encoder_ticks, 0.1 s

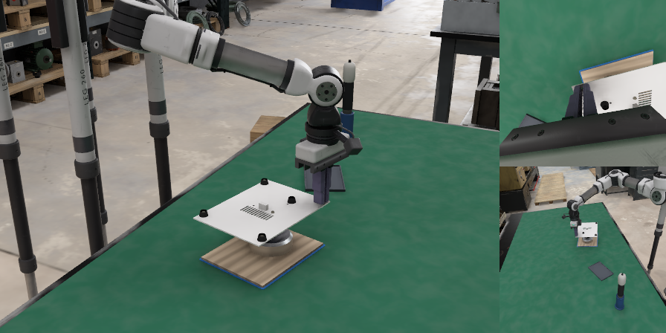R joints 64 98 -108 94 -83 72 43, 750 -183 113, 1 0 -100, -27 -96 0, 4. Torso joints 684. Base. Camera 1153 -1236 670, -43 81 -40, 88 47 -1
2779,3161,823,3112,1102,2862,2533,4,684,0,0,2048

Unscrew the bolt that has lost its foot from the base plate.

2777,3161,823,3112,1101,2863,2529,0,684,0,0,2048
